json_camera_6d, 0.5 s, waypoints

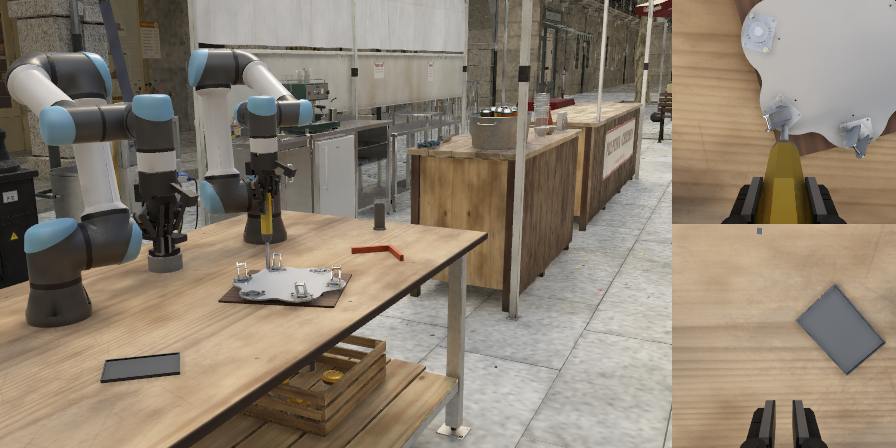R -358 37 1393, 1 97 22, -51 20 -84, 12. L -195 -54 1892, 2 97 24, -44 22 -87, 29. Camera 576, -2 -97 -23
{"right": {"position": [-0.358, 0.037, 1.393], "rotation": [0.862, 0.103, -0.496, -0.506, 0.198, -0.839], "gripper": 0.012}, "left": {"position": [-0.195, -0.054, 1.892], "rotation": [0.897, 0.090, -0.432, -0.441, 0.222, -0.870], "gripper": 0.029}}

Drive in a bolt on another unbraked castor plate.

{"right": {"position": [-0.358, 0.037, 1.393], "rotation": [0.862, 0.103, -0.496, -0.506, 0.198, -0.840], "gripper": 0.012}, "left": {"position": [-0.200, -0.084, 1.881], "rotation": [0.897, 0.085, -0.434, -0.442, 0.222, -0.869], "gripper": 0.015}}
